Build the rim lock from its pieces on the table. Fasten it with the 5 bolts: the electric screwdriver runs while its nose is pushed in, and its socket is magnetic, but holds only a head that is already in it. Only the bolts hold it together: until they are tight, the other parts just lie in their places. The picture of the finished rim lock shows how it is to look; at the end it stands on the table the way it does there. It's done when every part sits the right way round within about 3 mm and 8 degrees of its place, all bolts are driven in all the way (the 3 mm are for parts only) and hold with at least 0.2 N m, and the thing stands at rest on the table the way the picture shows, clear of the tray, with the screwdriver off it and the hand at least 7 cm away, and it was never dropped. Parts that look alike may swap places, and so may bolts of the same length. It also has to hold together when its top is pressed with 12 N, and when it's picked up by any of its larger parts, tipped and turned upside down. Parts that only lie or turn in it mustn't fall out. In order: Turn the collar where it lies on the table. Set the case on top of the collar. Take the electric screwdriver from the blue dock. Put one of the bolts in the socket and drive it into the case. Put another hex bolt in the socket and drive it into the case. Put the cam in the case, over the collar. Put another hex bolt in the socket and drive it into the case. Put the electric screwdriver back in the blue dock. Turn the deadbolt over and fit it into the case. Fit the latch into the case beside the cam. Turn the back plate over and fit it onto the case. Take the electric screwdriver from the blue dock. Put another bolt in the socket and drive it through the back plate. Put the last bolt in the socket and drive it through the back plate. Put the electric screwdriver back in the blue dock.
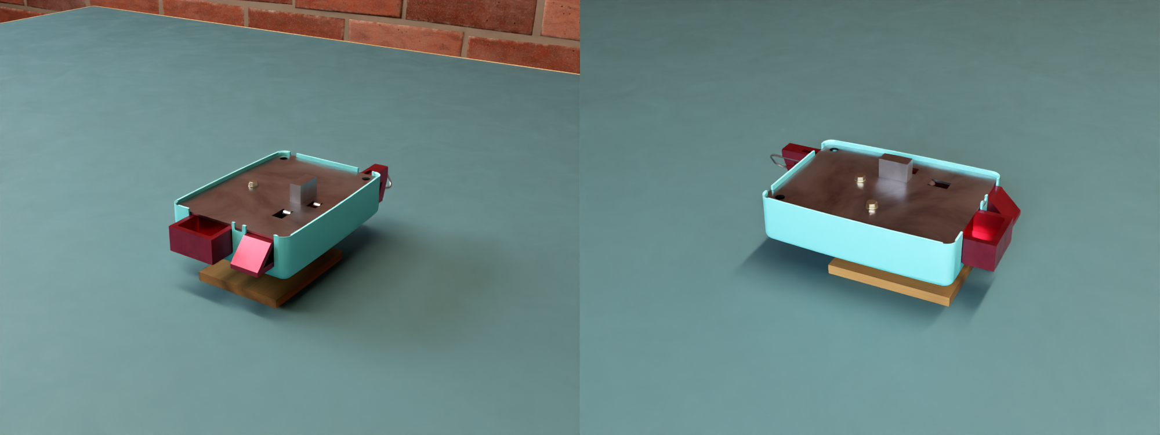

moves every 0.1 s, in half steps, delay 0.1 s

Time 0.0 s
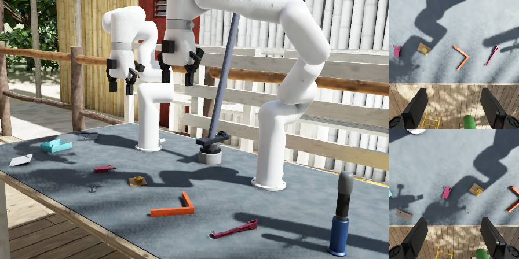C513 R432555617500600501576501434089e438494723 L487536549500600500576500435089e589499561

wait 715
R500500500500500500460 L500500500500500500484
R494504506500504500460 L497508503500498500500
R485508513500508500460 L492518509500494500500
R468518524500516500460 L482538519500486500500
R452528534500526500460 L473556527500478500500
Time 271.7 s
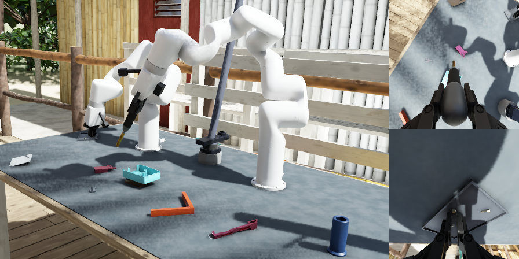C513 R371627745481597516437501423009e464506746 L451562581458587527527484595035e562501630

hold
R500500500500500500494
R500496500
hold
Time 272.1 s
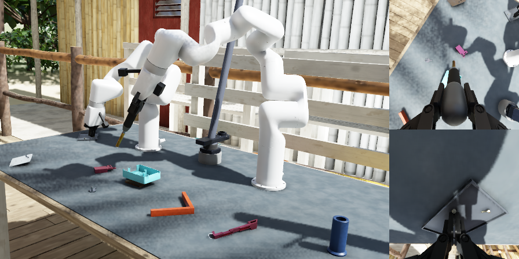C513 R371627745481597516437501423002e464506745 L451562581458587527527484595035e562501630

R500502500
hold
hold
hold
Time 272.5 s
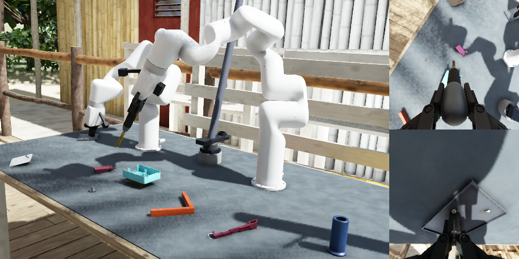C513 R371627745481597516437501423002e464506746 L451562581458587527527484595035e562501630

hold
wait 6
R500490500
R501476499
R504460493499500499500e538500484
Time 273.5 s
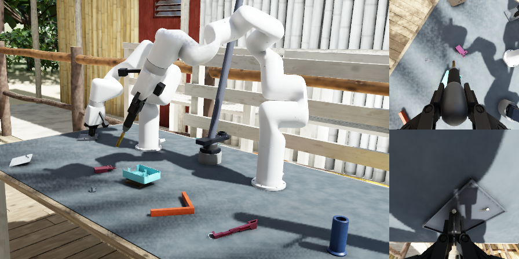C513 R371624745481597516437501423002e466505744 L451562581458587527527484595035e562501630

R506446483497498494500
R508438469496498490500
R514434452494498489500
R516450429491498486500
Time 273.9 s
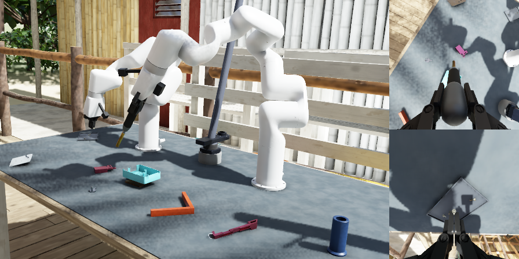C513 R372613740485598514438501422002e475507742 L451562581458587527527484595035e562501630

R518474408490498485500
R518490397490498485500e476502519
R518498399491498486500
R518500397491498486500
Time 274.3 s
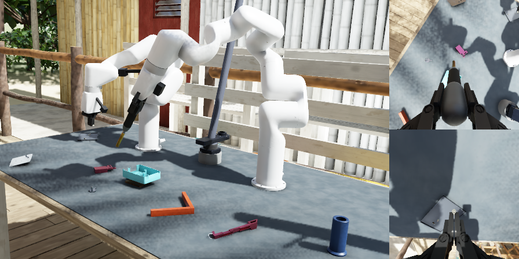C513 R376607721495600507439502421002e477509743 L451562581458587527527484595035e562501630

R516500395490496487500
R516500392489496486500
R518502394490498485500
R522502392490498487500
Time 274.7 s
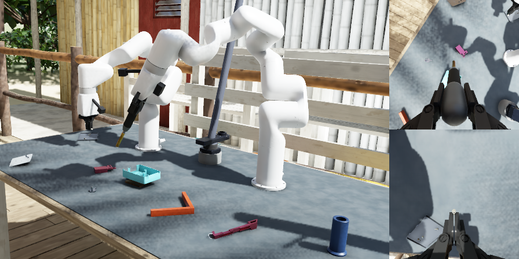C513 R381608695506600500441504419002e462504744 L451562581458587527527484595035e562501630

R523502399490498487500
R525502398490498487500
R526500397490498487500
R532500397490498487500
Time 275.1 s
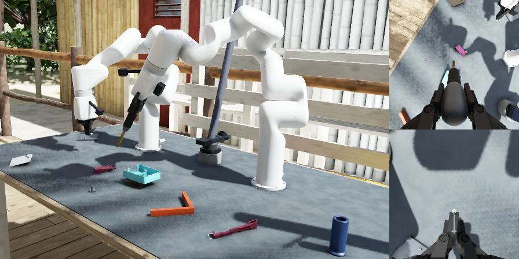C513 R386608672516599494443504418002e449500739 L451562581458587527527484595035e562501630

R532500402489498489500e445490474
R537500402487498487500
R537496408489498486500
R540496408490498487500
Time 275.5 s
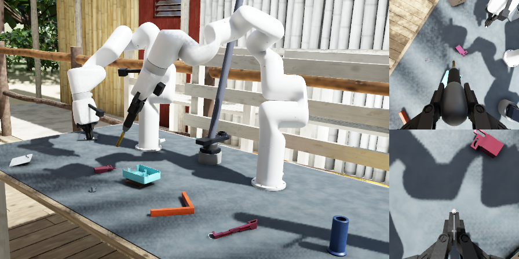C513 R394608652525596487445504417002e438497732 L451562581458587527527484595035e562501630

R545498406490498487500
R545502406489498489500
R545502409487500487500
R549502411489500489500
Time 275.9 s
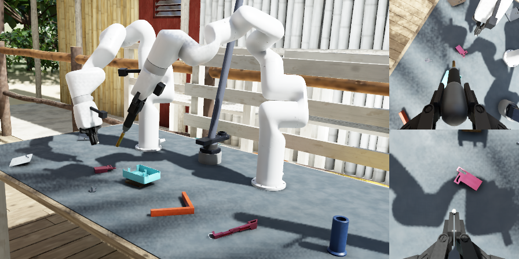C513 R403608634533593482446503416002e432495723 L451562581458587527527484595035e562501630

R552504408489498489500e474496438
R553502409489498489500
R550498409489500489500
R549496413490500490500
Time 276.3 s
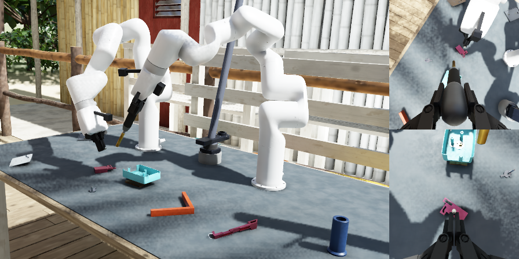C513 R416608612543587475448502415002e426494705 L451562581458587527527484595035e562501630

R546498419490498490500
R535500439493500493500
R522502460496500496500
R510500479496500499500
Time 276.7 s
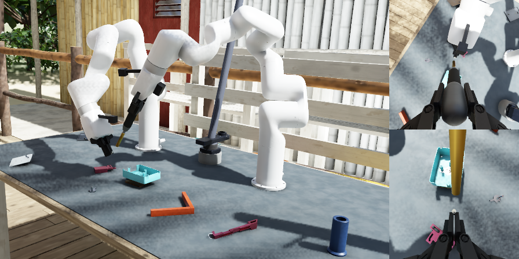C513 R424608599548583472449501414002e421496699 L451562581458587527527484595035e562501630

hold
hold
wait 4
R500500500
hold
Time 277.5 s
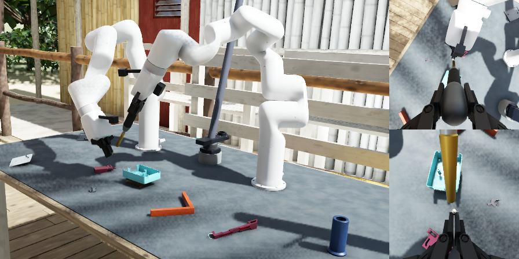C513 R425608597549582471449500414002e419497698 L451562581458587527527484595035e562501630

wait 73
L499500499
L494506500
L492514503
L487524504
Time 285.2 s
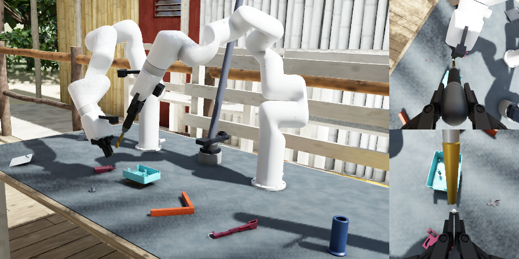C513 R425608597548583471449500414002e419497698 L450563581458587527527484595035e561501629

L484528504
L487520502
R500498500 L493510501
L497504500
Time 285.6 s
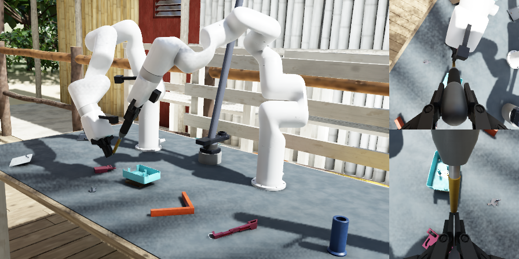C513 R425608597548583471449500414002e419497698 L447568582458586527527483595035e559500627

hold
hold
hold
hold
hold
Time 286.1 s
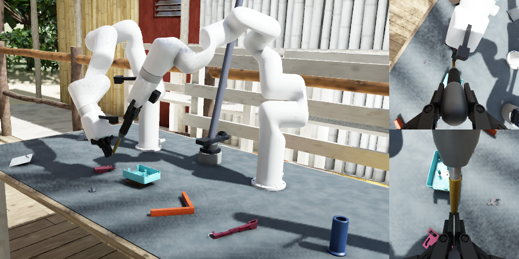C513 R425608597548583471449500414002e419497698 L447568582458586527527483595035e559500627

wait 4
R500498500
hold
hold
hold
L499500499494506503500
L500500497492516506500
L500500497486528509500
L500500497480538511500
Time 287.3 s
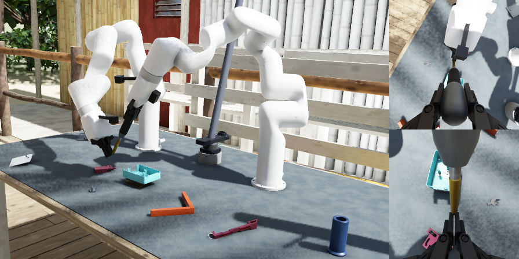C513 R425608597548583471449500414002e419497698 L447568582458586527533487593035e559500627

L499500499476542513500
L499500499477542514500
L500500500485528510500
L500500500
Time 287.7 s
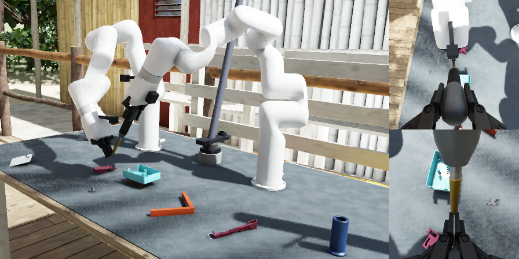C513 R425608597548583471449500414001e419497698 L447568582458586528561504579035e560498624

hold
hold
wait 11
L499500499497500500500
L499500499496506501500
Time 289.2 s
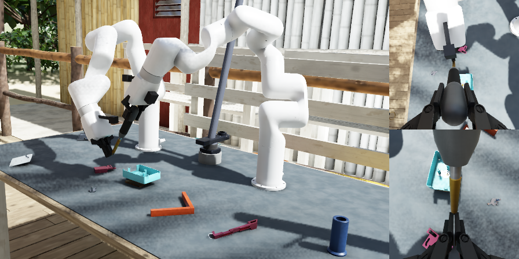C513 R425608597548583471449500414001e419497698 L447568582458586528564507576035e560498624

L500500500490516504500
L500500500485526510500e507494490
L500500500480536511500
L500500497479542513500
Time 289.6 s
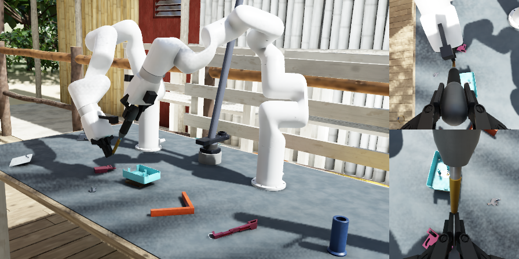C513 R425608597548583471449500414001e419497698 L446568582458587527575516564035e562497622

L500500500477542514500
L499500501483530509500
L499500501492512503500
hold
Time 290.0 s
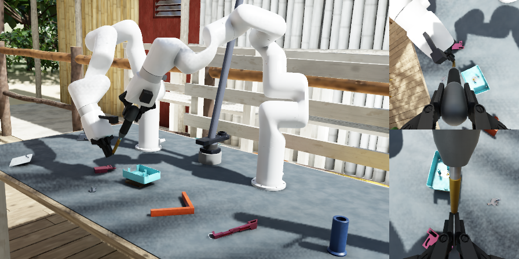C513 R425608597548583471449500414001e419497698 L446568583458587527587529540035e562496620

hold
hold
hold
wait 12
L500500500494508503500
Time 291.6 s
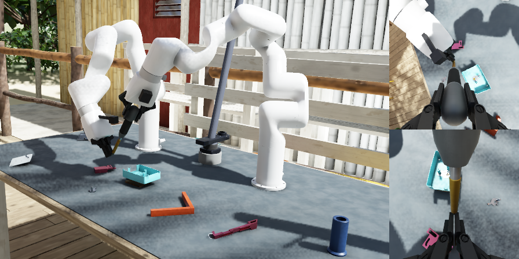C513 R425608597548583471449500414001e419497698 L446568582458587527587529540035e562496620

L500500500490518507500
L500500500486528509500
L499500499480538511500
L500500500479542513500
